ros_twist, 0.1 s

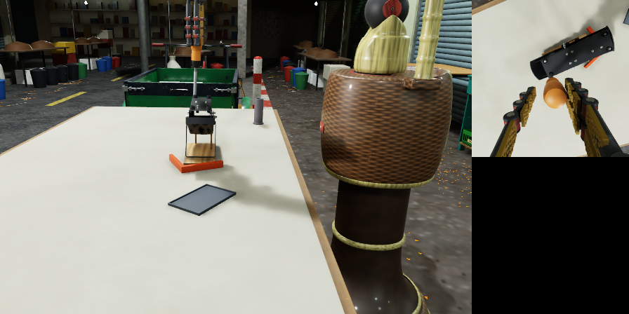R 624 -27 367, 0 0 -100, 28 96 0, 50. Base. Camera 454 1289 400, 3 -95 -31, -100 -3 1

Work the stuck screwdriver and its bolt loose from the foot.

twist: {linear: {x: 0.000, y: 0.000, z: 0.000}, angular: {x: 0.00, y: 0.00, z: 0.00}}
gripper: {position: 0.050}
cmd_vel: {linear: {x: 0.000, y: 0.000}, angular: {z: 0.00}}
